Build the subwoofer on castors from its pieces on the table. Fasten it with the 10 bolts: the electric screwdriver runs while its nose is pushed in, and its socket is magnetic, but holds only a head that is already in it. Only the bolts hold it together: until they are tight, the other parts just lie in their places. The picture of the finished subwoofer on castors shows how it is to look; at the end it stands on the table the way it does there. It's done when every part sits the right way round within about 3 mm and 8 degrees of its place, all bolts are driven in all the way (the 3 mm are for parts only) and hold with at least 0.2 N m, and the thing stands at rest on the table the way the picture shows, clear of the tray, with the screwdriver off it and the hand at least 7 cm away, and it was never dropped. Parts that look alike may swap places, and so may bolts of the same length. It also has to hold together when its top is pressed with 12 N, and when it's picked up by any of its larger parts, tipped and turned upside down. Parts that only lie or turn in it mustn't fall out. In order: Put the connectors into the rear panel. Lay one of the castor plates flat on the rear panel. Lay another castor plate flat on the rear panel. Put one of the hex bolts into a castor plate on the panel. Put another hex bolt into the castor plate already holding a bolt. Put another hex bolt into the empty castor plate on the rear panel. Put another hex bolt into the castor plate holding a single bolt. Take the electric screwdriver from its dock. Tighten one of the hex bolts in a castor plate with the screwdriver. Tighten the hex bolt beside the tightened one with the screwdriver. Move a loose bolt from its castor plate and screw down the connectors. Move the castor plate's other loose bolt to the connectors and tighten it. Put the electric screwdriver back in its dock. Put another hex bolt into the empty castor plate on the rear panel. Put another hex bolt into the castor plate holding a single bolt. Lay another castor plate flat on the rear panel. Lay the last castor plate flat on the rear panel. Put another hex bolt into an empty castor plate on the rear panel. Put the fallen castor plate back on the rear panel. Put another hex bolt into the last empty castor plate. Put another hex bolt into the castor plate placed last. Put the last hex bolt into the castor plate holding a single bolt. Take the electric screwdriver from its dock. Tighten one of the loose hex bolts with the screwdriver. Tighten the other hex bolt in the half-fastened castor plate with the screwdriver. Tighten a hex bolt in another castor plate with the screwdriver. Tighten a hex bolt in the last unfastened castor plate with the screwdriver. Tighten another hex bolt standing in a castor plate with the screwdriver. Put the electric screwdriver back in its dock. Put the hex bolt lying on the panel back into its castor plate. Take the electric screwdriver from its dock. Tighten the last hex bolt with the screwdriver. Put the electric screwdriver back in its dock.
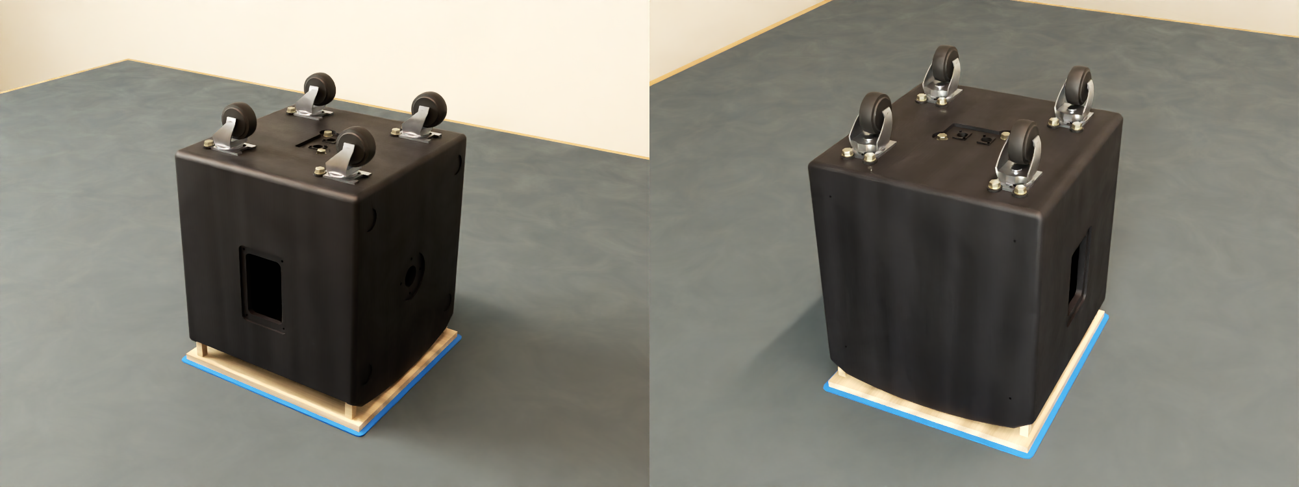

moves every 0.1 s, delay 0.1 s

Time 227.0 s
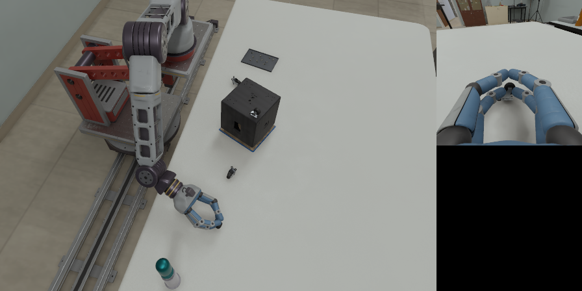C558 R498739332580536452449500414000t518493646i518506646m482512645r482486646e449643421

R498503501
R498502501
R499502501
R500502500
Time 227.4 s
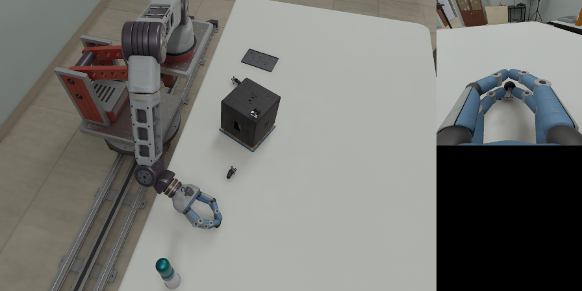C558 R497740333580536452449500414000t518493646i518506646m482512645r482486646e449643421

hold
R500500500
hold
hold
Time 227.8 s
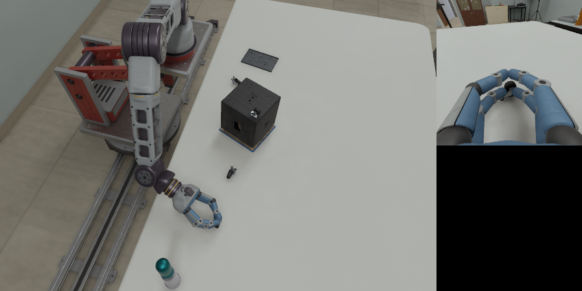C558 R497740333580536452449500414000t518493646i518506646m482512645r482487645e449644421

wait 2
Rt500501500i500498499m500501501r500499500
Rt500492500i500508500m500507501r500493500
Rt500484500i500518500m500513501r500488501
Rt500482500i500520500m500513501r500487501
hold
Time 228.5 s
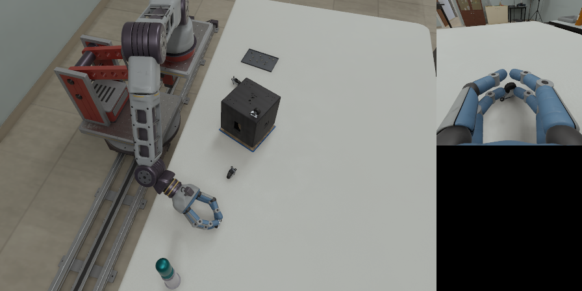C558 R497740333580536452449500414010t518486646i518512646m482517646r482482646e449644421

hold
hold
hold
hold
hold
